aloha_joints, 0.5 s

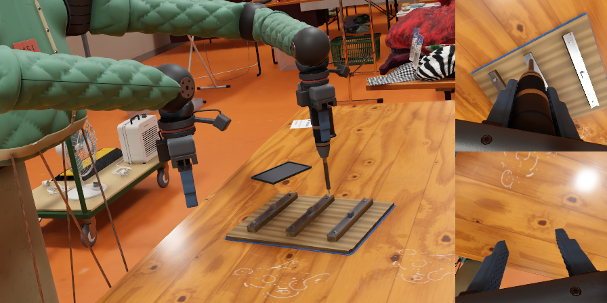R joints 94 54 -112 127 -100 74 44, 600 -212 202, 0 0 -100, 50 -87 0, 60. L joints 70 47 -80 107 75 -89 98, 743 207 184, 0 1 -100, 64 -77 -1, 35. Torso joints 758. Camera 1190 -1274 635, -41 87 -29, 91 38 -15
[1.217, 0.823, -1.396, 1.866, 1.309, -1.553, 1.717, 0.32, 1.649, 0.939, -1.953, 2.208, -1.739, 1.288, 0.761, 0.54, 0.758]

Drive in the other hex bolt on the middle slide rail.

[1.218, 0.822, -1.396, 1.864, 1.315, -1.556, 1.716, 0.23, 1.649, 0.939, -1.953, 2.208, -1.740, 1.288, 0.761, 0.54, 0.758]
